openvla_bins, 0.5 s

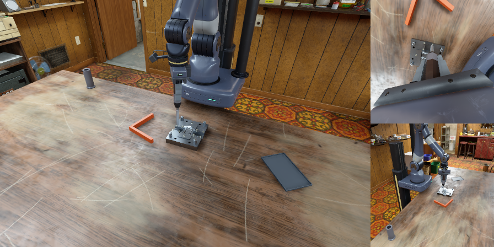R -28 -107 795, -2 80 61, -15 -60 79, 29. Base. Camera 1318, 2 -80 -60

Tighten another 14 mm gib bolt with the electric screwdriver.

145 132 124 128 128 128 0 128 128 128
